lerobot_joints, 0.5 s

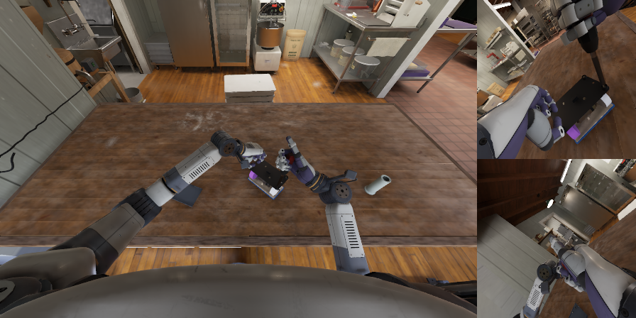R joints -9 13 5 115 110 -55 10, 431 -109 301, -10 98 18, 99 7 15, 0, tips 67 94 80, 21 39 74, 5 33 60, -11 30 57, -27 39 69. L joints 40 14 -52 89 50 -60 -7, 537 -78 130, 0 -16 -99, -51 85 -14, 2, tips 17 -35 107, 18 -60 108, 6 -43 74, -10 -40 66, -21 -39 60. Torso joints 753. Base. Head 0 52. Camera 125 0 698, 61 0 -79, 0 -100 0
{"right_j1.pos": -9.3, "right_j2.pos": 12.9, "right_j3.pos": 5.2, "right_j4.pos": 115.1, "right_j5.pos": 109.7, "right_j6.pos": -54.9, "right_j7.pos": 9.6, "right_grip.pos": 0, "right_thumb_x.pos": 67.5, "right_thumb_y.pos": 94.4, "right_thumb_z.pos": 79.6, "right_index_x.pos": 21.3, "right_index_y.pos": 39.4, "right_index_z.pos": 73.7, "right_middle_x.pos": 5.2, "right_middle_y.pos": 32.6, "right_middle_z.pos": 59.7, "right_ring_x.pos": -11.5, "right_ring_y.pos": 30.0, "right_ring_z.pos": 56.6, "right_little_x.pos": -27.3, "right_little_y.pos": 39.3, "right_little_z.pos": 69.0, "left_j1.pos": 40.1, "left_j2.pos": 13.7, "left_j3.pos": -52.2, "left_j4.pos": 89.3, "left_j5.pos": 50.2, "left_j6.pos": -60.0, "left_j7.pos": -7.2, "left_grip.pos": 2, "left_thumb_x.pos": 17.4, "left_thumb_y.pos": -34.5, "left_thumb_z.pos": 106.6, "left_index_x.pos": 18.4, "left_index_y.pos": -59.9, "left_index_z.pos": 108.3, "left_middle_x.pos": 6.2, "left_middle_y.pos": -43.2, "left_middle_z.pos": 74.3, "left_ring_x.pos": -9.8, "left_ring_y.pos": -40.4, "left_ring_z.pos": 66.0, "left_little_x.pos": -21.0, "left_little_y.pos": -38.9, "left_little_z.pos": 60.0, "t1.pos": 753.5, "forward.pos": 0.0, "left.pos": 0.0, "turn_left.pos": 0.0, "pan.pos": -0.1, "tilt.pos": 52.1}

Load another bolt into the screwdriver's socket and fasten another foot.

{"right_j1.pos": -9.6, "right_j2.pos": 12.9, "right_j3.pos": 5.4, "right_j4.pos": 114.9, "right_j5.pos": 109.9, "right_j6.pos": -55.2, "right_j7.pos": 9.1, "right_grip.pos": 0, "right_thumb_x.pos": 64.5, "right_thumb_y.pos": 95.9, "right_thumb_z.pos": 79.9, "right_index_x.pos": 21.4, "right_index_y.pos": 39.6, "right_index_z.pos": 70.9, "right_middle_x.pos": 5.3, "right_middle_y.pos": 34.8, "right_middle_z.pos": 56.9, "right_ring_x.pos": -11.6, "right_ring_y.pos": 31.4, "right_ring_z.pos": 54.0, "right_little_x.pos": -27.5, "right_little_y.pos": 40.0, "right_little_z.pos": 67.5, "left_j1.pos": 40.0, "left_j2.pos": 13.7, "left_j3.pos": -52.2, "left_j4.pos": 89.3, "left_j5.pos": 50.2, "left_j6.pos": -60.0, "left_j7.pos": -7.2, "left_grip.pos": 2, "left_thumb_x.pos": 17.4, "left_thumb_y.pos": -33.9, "left_thumb_z.pos": 107.0, "left_index_x.pos": 18.4, "left_index_y.pos": -60.1, "left_index_z.pos": 108.4, "left_middle_x.pos": 6.1, "left_middle_y.pos": -43.3, "left_middle_z.pos": 74.8, "left_ring_x.pos": -10.7, "left_ring_y.pos": -40.0, "left_ring_z.pos": 66.0, "left_little_x.pos": -20.8, "left_little_y.pos": -39.7, "left_little_z.pos": 59.5, "t1.pos": 753.5, "forward.pos": 0.0, "left.pos": -0.2, "turn_left.pos": 0.0, "pan.pos": -0.1, "tilt.pos": 52.0}
